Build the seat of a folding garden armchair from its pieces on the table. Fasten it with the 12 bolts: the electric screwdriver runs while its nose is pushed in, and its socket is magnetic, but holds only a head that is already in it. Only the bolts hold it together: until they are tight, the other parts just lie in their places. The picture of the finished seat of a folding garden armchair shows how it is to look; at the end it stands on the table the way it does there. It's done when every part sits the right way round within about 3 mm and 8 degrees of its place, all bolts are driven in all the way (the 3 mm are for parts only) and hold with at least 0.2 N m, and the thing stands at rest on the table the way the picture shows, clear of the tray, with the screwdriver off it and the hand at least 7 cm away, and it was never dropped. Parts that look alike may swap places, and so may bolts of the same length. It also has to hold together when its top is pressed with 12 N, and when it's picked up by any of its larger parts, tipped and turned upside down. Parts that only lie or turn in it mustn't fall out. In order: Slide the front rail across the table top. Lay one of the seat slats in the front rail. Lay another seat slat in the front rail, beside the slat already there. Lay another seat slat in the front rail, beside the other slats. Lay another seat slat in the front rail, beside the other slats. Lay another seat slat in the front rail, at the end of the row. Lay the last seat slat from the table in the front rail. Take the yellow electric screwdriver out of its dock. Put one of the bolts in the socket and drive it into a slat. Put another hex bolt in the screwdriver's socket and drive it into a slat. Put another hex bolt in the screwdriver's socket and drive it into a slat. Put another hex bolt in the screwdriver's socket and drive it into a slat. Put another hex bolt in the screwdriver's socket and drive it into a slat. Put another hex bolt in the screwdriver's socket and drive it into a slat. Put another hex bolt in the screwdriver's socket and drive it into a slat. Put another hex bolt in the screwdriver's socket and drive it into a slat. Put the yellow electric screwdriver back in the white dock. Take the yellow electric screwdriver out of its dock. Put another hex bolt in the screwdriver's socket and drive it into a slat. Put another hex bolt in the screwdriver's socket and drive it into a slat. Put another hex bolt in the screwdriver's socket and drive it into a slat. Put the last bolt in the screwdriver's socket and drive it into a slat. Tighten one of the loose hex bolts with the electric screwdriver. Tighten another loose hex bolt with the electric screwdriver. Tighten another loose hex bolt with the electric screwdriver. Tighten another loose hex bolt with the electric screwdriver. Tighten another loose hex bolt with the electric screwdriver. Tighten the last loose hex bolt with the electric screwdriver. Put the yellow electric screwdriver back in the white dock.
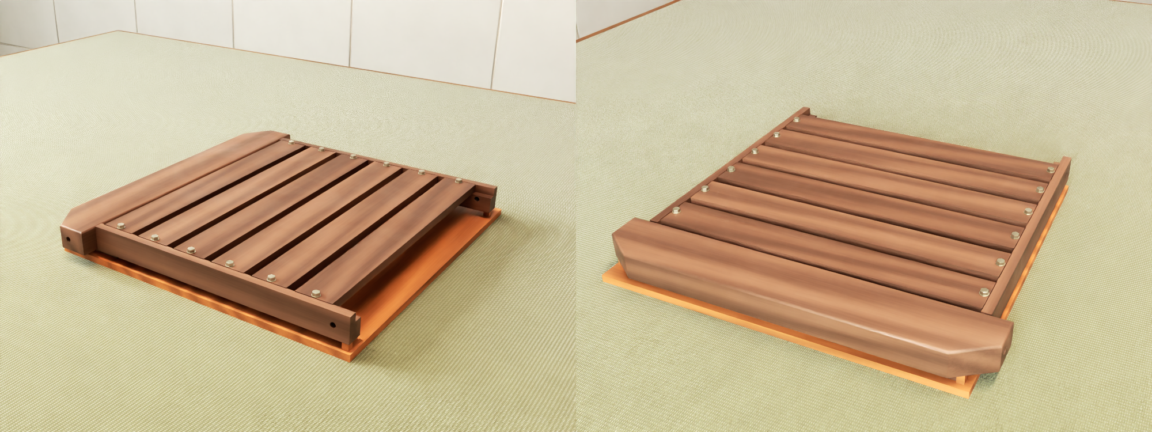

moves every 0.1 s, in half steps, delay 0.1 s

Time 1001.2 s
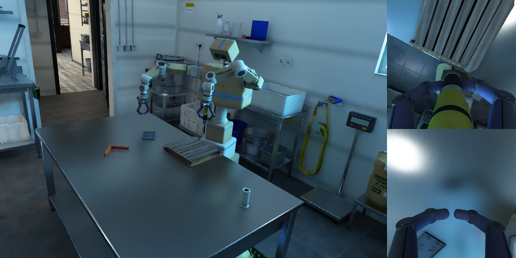C522 R409699819500600500574500567007t500488630i500512631e441605857 L534669730501600500407500537024t500522630i500481630e586578746

hold
L498504504496500500500
L490518506487500501500e481522503
L487524509485500502500
L491518508488500503500
L496512505
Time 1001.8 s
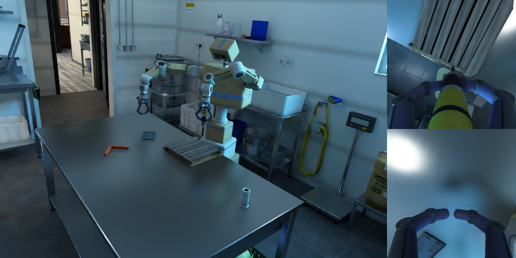C522 R409699819500600500574500567007t500488630i500512631e441605857 L531674731500600493407502537024t500522630i500481630e584580746

L500506504497500499500
L504504502e492516498
L503502501
L504502500
L506502501
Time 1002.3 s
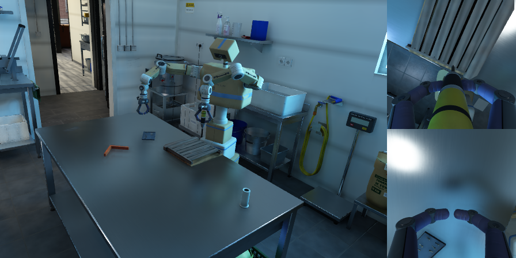C522 R409699819500600500574500567007t500488630i500512631e441605857 L531676731500600490407503537024t500522630i500481630e582583746

hold
L503498501
hold
L504496502
hold
